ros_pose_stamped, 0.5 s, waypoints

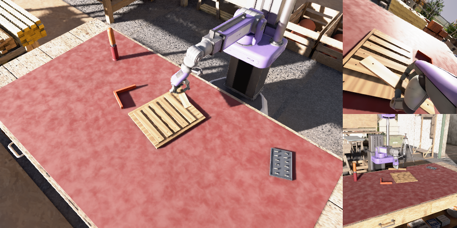R 663 -25 68, -10 15 -98, 85 -51 -16, 9, tips 18 26 104, 17 69 104, 7 33 70, -8 29 64, -17 32 56. Base. Camera 1446 572 1092, -48 -41 -77, -64 77 0
pose: {position: {x: 0.6627, y: -0.0251, z: 0.0683}, orientation: {x: -0.868, y: -0.489, z: 0.005, w: 0.090}}
gripper: {position: 0.0091}
thumb: {thumb_x: 0.0175, thumb_y: 0.0264, thumb_z: 0.1045}
index: {index_x: 0.0175, index_y: 0.0686, index_z: 0.1045}
middle: {middle_x: 0.0069, middle_y: 0.0326, middle_z: 0.0697}
ring: {ring_x: -0.0077, ring_y: 0.0290, ring_z: 0.0637}
little: {little_x: -0.0170, little_y: 0.0315, little_z: 0.0561}
base: {forward: 0.0000, left: 0.0000, turn_left: 0.000}

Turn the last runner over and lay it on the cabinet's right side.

pose: {position: {x: 0.6637, y: 0.0202, z: 0.0443}, orientation: {x: -0.787, y: -0.614, z: -0.022, w: 0.056}}
gripper: {position: 0.0000}
thumb: {thumb_x: 0.0175, thumb_y: 0.0323, thumb_z: 0.1033}
index: {index_x: 0.0185, index_y: 0.0615, index_z: 0.1023}
middle: {middle_x: 0.0069, middle_y: 0.0326, middle_z: 0.0695}
ring: {ring_x: -0.0080, ring_y: 0.0287, ring_z: 0.0629}
little: {little_x: -0.0165, little_y: 0.0315, little_z: 0.0568}
base: {forward: -0.0003, left: 0.0000, turn_left: 0.000}
